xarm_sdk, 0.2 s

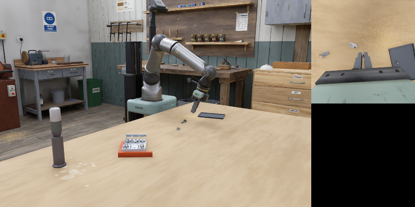R 512 -225 66, -35 -6 -93, -14 99 -1, 6. Base. Camera 1247 -1519 430, -60 77 -22, 79 61 0
arm.set_servo_cartesian([512.1, -225.1, 65.6, -179.6, -20.9, -172.2])
arm.set_gripper_position(48)
base.move(0.0, 0.0, 0.0)

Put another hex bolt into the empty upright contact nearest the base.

arm.set_servo_cartesian([512.3, -259.4, 63.4, -179.6, -13.7, -186.3])
arm.set_gripper_position(28)
